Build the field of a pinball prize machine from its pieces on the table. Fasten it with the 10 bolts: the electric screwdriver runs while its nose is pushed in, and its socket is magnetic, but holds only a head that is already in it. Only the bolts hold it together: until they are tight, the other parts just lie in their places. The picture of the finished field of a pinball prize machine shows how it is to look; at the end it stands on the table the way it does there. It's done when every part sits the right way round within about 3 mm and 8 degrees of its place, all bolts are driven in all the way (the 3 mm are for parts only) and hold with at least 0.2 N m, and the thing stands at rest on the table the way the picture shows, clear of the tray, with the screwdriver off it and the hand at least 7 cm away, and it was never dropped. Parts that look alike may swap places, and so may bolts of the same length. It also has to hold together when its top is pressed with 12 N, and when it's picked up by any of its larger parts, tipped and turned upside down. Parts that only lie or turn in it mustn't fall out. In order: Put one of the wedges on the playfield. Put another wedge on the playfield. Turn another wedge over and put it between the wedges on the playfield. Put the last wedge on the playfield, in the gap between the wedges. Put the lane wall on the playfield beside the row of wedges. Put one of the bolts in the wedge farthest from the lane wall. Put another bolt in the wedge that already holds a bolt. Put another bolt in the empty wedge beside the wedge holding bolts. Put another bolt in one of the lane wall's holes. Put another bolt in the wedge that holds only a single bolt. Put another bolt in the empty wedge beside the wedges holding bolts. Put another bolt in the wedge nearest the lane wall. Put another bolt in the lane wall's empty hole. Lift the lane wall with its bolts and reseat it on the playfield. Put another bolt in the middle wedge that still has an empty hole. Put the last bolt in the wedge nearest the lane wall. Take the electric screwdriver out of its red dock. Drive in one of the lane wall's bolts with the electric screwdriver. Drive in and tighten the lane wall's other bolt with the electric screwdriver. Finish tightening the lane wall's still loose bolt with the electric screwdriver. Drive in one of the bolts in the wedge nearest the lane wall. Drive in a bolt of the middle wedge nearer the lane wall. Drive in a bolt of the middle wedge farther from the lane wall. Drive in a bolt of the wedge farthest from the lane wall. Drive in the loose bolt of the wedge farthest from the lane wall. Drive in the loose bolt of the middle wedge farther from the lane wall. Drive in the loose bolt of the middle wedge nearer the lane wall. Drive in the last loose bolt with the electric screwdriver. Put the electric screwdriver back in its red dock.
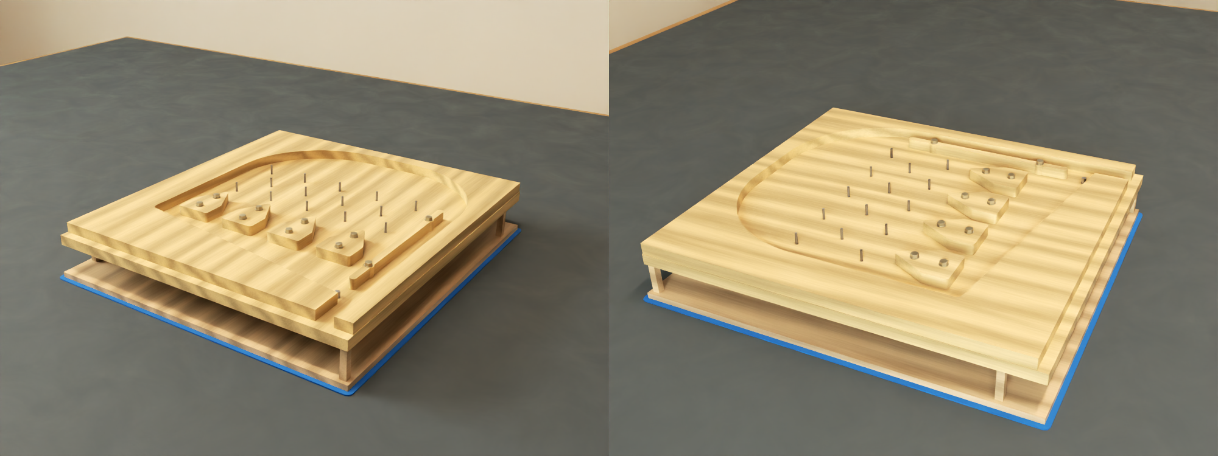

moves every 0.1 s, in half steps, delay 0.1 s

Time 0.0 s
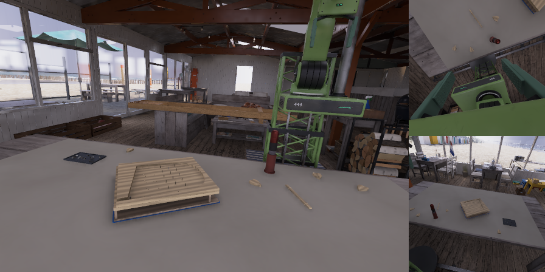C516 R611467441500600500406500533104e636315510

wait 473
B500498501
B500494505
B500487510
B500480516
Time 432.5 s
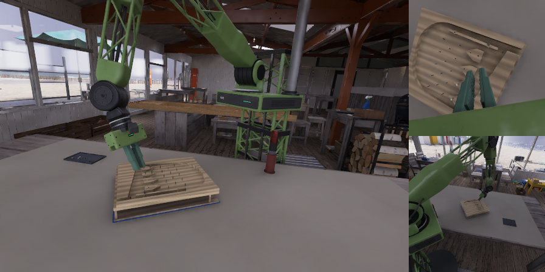C516 R455575395539591485446510417012e456408432

hold
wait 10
R491502506504502500500
R481502511508506503500
R468504520512512503500
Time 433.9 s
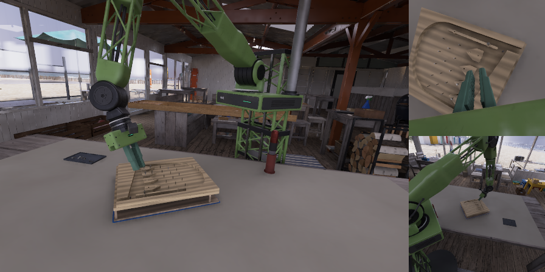C516 R454575396539591486445511417012e456408432

R458506528517514504500
R447510535523518505500
R438510541526520507500
R434508543528522509500
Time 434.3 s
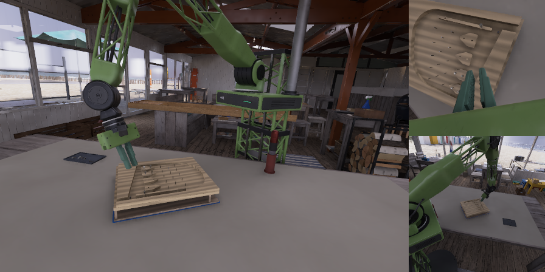C516 R446576401535593493437518425012e452409434

R433510545531524508500
R431510544531524508500
R433510545531522508500
R433510545531522508500
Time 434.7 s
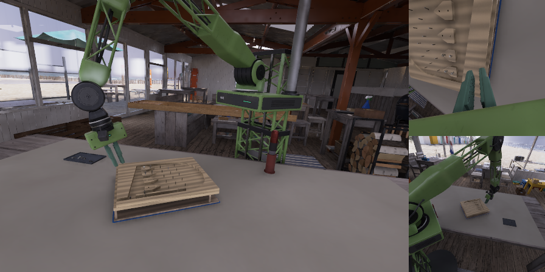C516 R431578410530595507424529442012e447412438

R433510545530522510500
R430510545528522509500
R433510545529524507500
R434510543531524508500
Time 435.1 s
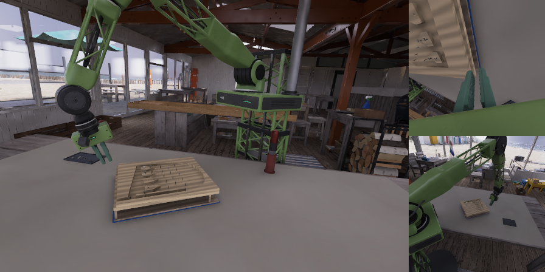C516 R417580420527594522414534462012e441418441

R433510545531522508500
R435508546529522507500
R433510545529522507500
R433510545530522510500
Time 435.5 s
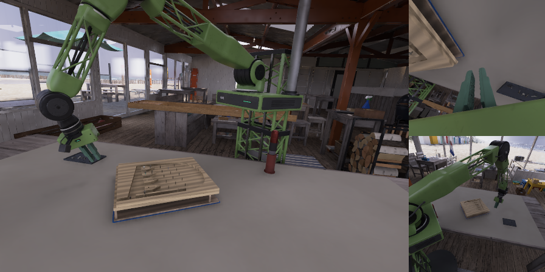C516 R403582429528589537408535485012e434428443

R433510545530522510500
R436508544531522508500
R436508544529522507500
R434510543529522507500
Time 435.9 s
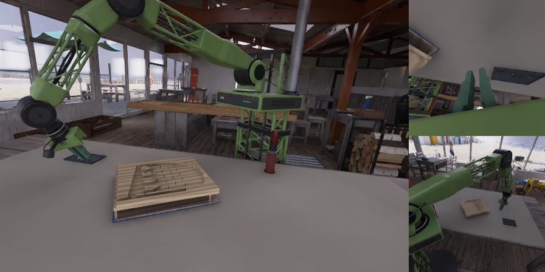C516 R389584439531581550405530509012e426440447

R434510543529522507500
R433510545531522508500
R436508544531522508500
R436508544529522507500
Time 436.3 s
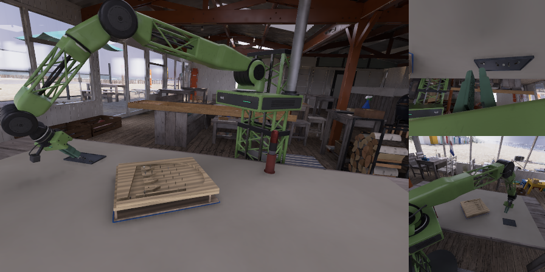C516 R374585448536571561407521530012e419457452

R437508542528522509500
R441508540526520507500
R447508535524518506500
R457508529521516504500
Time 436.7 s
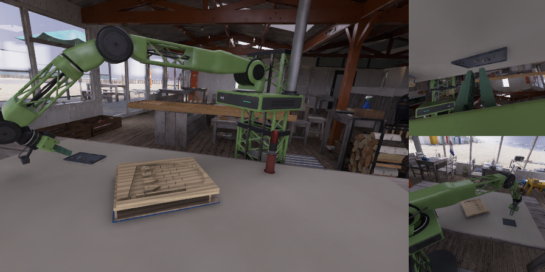C516 R361587457543560567413508549012e412476458

R469506523515512503500
R481504514509506501500
hold
hold
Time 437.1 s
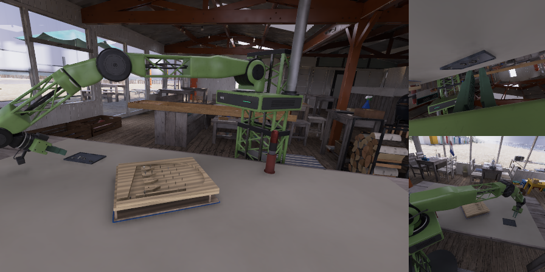C516 R354588462548554569418500557012e410492463

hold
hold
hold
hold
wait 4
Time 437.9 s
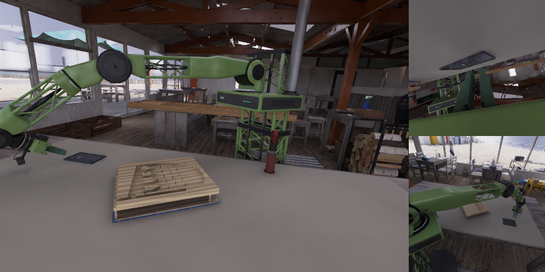C516 R354588462548553570418500557012e410493463

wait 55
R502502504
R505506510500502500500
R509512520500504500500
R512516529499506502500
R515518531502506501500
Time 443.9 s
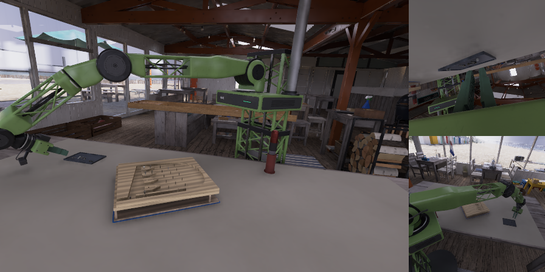C516 R355589464549553569418500558012e409491464

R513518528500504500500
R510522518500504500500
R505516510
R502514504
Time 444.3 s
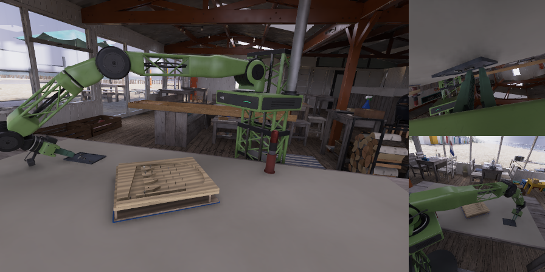C516 R357593470551553568420499561012e407489467

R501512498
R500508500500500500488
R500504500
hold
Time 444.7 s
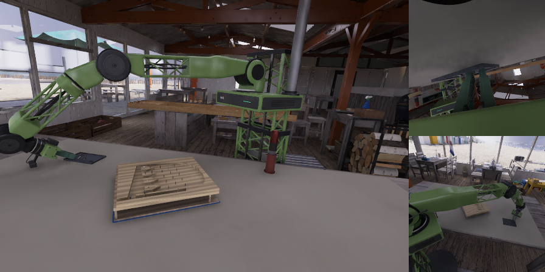C516 R358595470551553567421499561012e407491467

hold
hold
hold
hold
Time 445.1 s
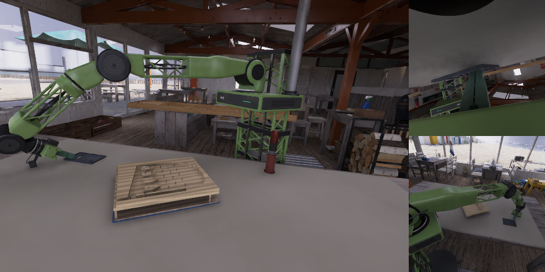C516 R358596470551553567421499561000e407492467

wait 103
R500500500500500500514
R500496500500500500512
R500490500500502500500
R498484503500504500500
